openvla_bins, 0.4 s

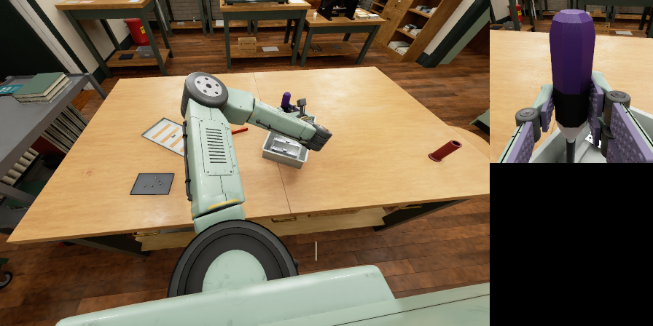R 172 -234 708, -24 -62 75, 97 -20 14, 30. Base. Head -8 54. Camera 1341, 0 -59 -81

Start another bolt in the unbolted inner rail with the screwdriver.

126 127 129 128 128 128 0 128 128 128 128 128
